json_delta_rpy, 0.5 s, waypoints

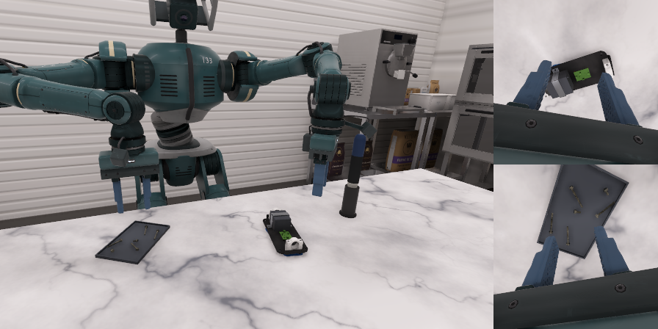R 446 -202 92, 1 0 -100, 2 -100 0, 43. L 586 185 141, 1 0 -100, 69 -72 1, 56. Base. Camera 1051 -213 373, -86 40 -31, 41 91 4

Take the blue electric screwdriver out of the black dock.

{"right": {"position": {"x": 1.6, "y": 2.3, "z": 9.4}, "rotation": {"roll": -0.1, "pitch": 0.0, "yaw": 40.0}, "grip": 0.13}, "left": {"position": {"x": -32.7, "y": 79.6, "z": 61.5}, "rotation": {"roll": 0.2, "pitch": 0.4, "yaw": -35.5}}, "base": {"forward": 0.0, "left": 0.1, "turn_left": 0.0}}
